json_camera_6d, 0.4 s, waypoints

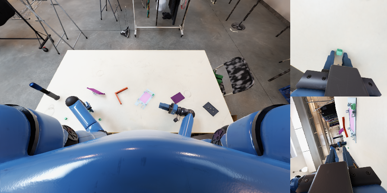R 125 72 772, -94 -28 19, 2 52 85, 27. L -476 134 836, 0 45 89, 78 -56 28, 28. Base. Head 0 63. Camera 822, 0 -45 -89
{"right": {"position": [0.125, 0.072, 0.772], "rotation": [0.336, -0.807, 0.485, 0.019, 0.521, 0.853], "gripper": 0.027}, "left": {"position": [-0.476, 0.134, 0.836], "rotation": [-0.627, -0.695, 0.351, 0.779, -0.561, 0.280], "gripper": 0.028}, "base": [0.000, 0.000, 0.000], "head": [0.000, 1.104]}

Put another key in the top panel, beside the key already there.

{"right": {"position": [0.125, 0.072, 0.772], "rotation": [0.336, -0.807, 0.485, 0.019, 0.521, 0.853], "gripper": 0.027}, "left": {"position": [-0.476, 0.134, 0.837], "rotation": [-0.627, -0.695, 0.351, 0.779, -0.561, 0.280], "gripper": 0.000}, "base": [0.000, 0.000, 0.000], "head": [0.002, 1.104]}
